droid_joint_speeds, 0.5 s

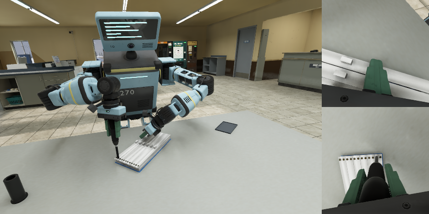R joints 109 30 -74 98 -103 103 100, 536 -141 156, 8 -5 -100, -58 -81 -1, 34. L joints 110 28 -106 98 -53 52 -81, 390 -5 41, -44 -57 -69, -78 63 -2, 0. Torso joints 378. Base. Camera 1173 -84 474, -92 23 -32, 25 97 -4

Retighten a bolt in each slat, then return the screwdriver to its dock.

[0.01, -0.01, 0.00, -0.01, 0.00, 0.00, 0.00, 1.00, 0.00, 0.00, 0.00, 0.00, 0.00, 0.00, 0.00, 1.00, 0.000, 0.000, 0.000, 0.000]
